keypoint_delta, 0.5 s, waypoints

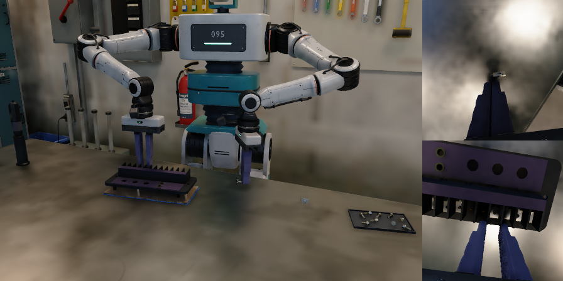R -218 432 1129, -1 100 0, -97 -1 25, 20. L 111 469 1091, -2 100 0, -19 0 98, 0. Base. Camera 495, 0 29 96, 100 0 0

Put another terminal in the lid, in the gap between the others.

R519437519575478508561505500 L445472527385466492376463491 B500500500
